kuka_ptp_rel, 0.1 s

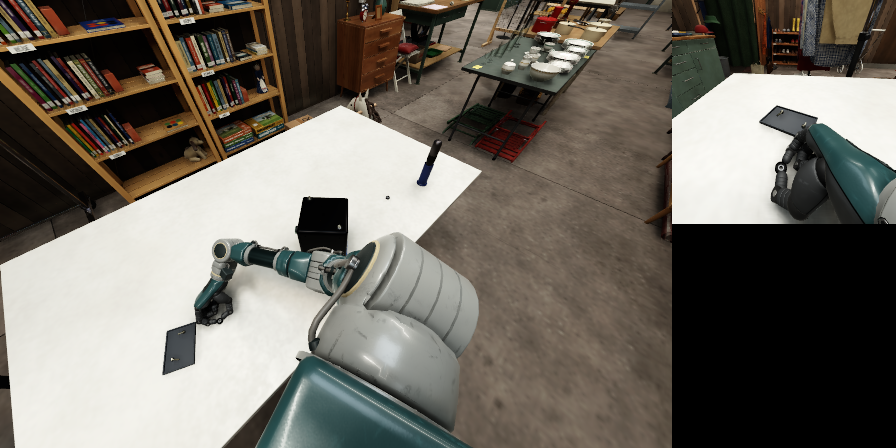R joints 24 20 -21 63 78 -79 -46, 481 -79 -2, -45 36 -82, 57 82 5, 5, tips 18 31 106, 18 59 109, 7 44 70, -10 41 62, -21 39 56. Torso joints 760. Base. Head -64 52. Camera 86 -71 714, 27 -55 -79, -90 -44 0

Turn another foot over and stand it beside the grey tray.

GRIP(8.5)
SET_thumb({thumb_x 0.1, thumb_y -1.3, thumb_z 0.7})
